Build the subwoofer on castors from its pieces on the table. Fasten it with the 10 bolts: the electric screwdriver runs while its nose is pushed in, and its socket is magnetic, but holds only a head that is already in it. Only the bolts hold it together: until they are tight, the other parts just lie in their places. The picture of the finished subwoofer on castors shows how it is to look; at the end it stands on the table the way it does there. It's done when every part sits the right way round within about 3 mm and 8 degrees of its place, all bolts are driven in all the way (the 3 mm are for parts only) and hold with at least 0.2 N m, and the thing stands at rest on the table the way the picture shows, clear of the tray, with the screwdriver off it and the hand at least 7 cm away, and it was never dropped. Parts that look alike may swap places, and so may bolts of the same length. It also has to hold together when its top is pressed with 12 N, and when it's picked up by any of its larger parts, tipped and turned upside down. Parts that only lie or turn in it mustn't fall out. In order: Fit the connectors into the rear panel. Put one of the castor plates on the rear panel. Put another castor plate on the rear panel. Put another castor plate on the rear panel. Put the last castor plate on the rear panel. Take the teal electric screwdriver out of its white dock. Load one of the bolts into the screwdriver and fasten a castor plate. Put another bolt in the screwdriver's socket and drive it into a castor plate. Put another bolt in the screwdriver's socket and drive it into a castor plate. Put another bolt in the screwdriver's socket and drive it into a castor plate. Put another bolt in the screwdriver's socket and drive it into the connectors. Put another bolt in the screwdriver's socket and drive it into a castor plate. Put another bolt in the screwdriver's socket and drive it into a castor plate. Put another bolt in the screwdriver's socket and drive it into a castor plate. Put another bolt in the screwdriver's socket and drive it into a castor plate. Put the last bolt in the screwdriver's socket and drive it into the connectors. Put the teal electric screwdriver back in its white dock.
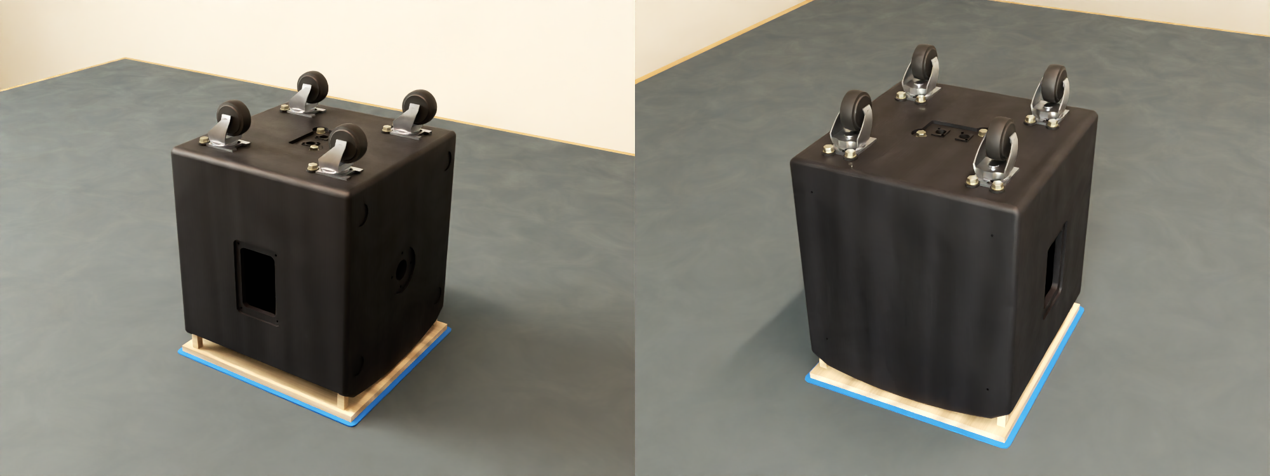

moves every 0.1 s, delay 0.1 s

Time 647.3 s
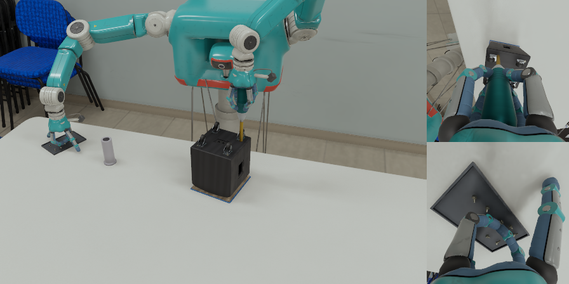C533 R349727602500600500444500417000t500496610i587500616m500505610r409500613e367636660 L522653543500600500545500411026t500520622i520500622m500480622r479500622e576562575

Li459505464m501538470r541505465
Li459505464m501538470r541505465
Li459505464m501538470r541505465
Li459505464m501538470r541505465
Li459505464m501538470r541505465
Rt500503498 Li459505464m501538470r541505465
Li459505464m501538470r541505465
Li459505464m501538470r541505465
Li459505464m501538470r541505465
Li459505464m501538470r541505465
Li459505464m501538470r541505465
Li459505464m501538470r541505465
Li459505464m501538470r541505465
Li459505464m501538470r541505465
Li459505464m501538470r541505465
Li459505464m501538470r541505465
Li459505464m501538470r541505465
Li459505464m501538470r541505465
Li459505464m501538470r541505465
Li459505464m501538470r541505465
Li459505464m501538470r541505465
Li459505464m501538470r541505465
Li459505464m501538470r541505465
Li459505464m501538470r541505465
Li459505464m501538470r541505465
Li459505464m501538470r541505465
Li459505464m501538470r541505465
Li459505464m501538470r541505465
R501498500 Li459505464m501538470r541505465
R505494499499500499500 L500498501i459505464m501538470r541505465
R511489497498500497500 L500492501i459505464m501538470r541505465
R520481495496500494500 L498482501i459505464m501538470r541505465
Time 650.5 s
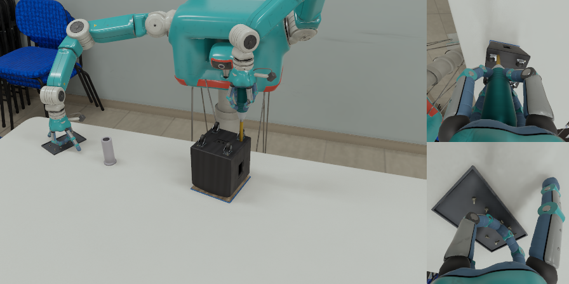C533 R351726601502600498444500417000t500496610i587500616m500505611r409500613e367634661 L522652543500600500545500411026t500520622i520500622m500480622r479500622e576562575

R528474493494501492500 L495472502500501502500t500469479i459505464m501538470r541505465
R533469492492501490500 L486471507501502505500i459505464m501538470r541505465
R536466491492501489500 L477479511502504508500t500470479i459505464m501538470r541505465
R536466490492500489500 L466488515503507512500i459505464m501538470r541505465
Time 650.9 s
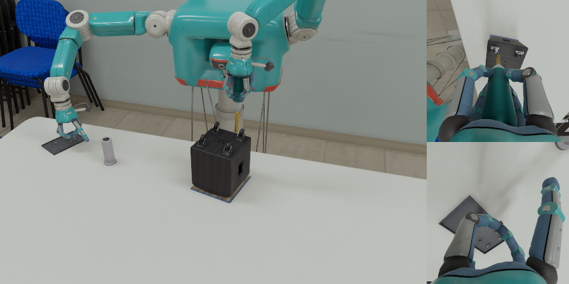C533 R367711596517598486443499418000t500496610i587500616m500505611r409500613e367625665 L514642546491600502541506409026t500520622i520500622m500480622r479500622e578560577

R536467489492500489500 L459495519504508515500i459505464m501538470r541505465
R537469489492501489500 L456498521504509517500i459505464m501538470r541505465
R538471489492501488500 L454499521504509518500i459505464m501538470r541505465
R540478488492500488500m500494496 L455503519503508518500i459505464m501538470r541505465
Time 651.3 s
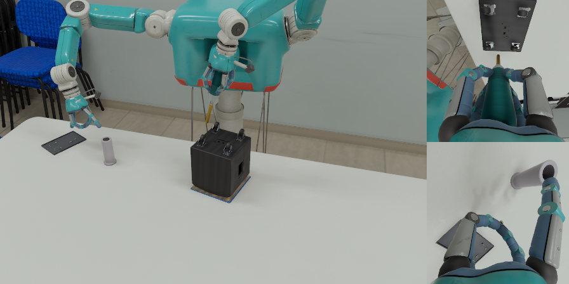C533 R382700592531592476442499419000t500496610i587500616m500505611r409500613e368616668 L497642554471595510527518406026t500520622i520500622m500480622r479500622e576565573

R542485487492500489500t500504497i498500501r501500500 L457509518502508518500i459505464m501538470r541505465
R544492486492501489500i497500502m500493495r502500501 L458515519502508518500i459505464m501538470r541505465
R547497486492501489500t500505496i496500502m500492494r503500502 L458520519501508518500i459505464m501538470r541505465
R547499487492500489500t500506496i496500502m500491493r506500504 L459522519501507518500i459505464m501538470r541505465
